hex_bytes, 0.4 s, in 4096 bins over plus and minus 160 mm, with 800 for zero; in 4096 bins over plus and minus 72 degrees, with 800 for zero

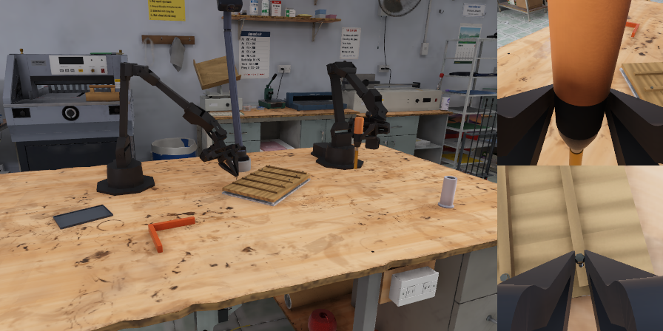R -46 408 1238, 46 81 -36, -62 1 -78, 6. L 393 273 1256, -61 31 -73, -76 1 65, 30. Camera 1230, 0 29 96, 100 -1 0

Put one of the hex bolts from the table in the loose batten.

7B780786781C7FC7D7FFF800800800800800800B3F
